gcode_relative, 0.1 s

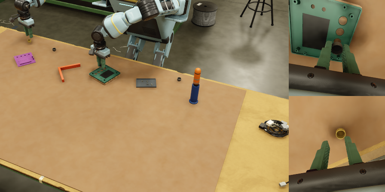R 356 -663 58, 0 0 -100, -30 -95 0, 32. L 460 -68 52, -1 -1 -100, -29 -96 1, 22. Base. Camera 1850 788 1161, -71 -30 -64, -40 92 2

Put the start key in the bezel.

T1 G91 G1 X0.2 Y-1.5 Z-2.5
T2 G91 G1 X0.0 Y0.0 Z0.0 A0.0 B0.0 C0.0 S11.6
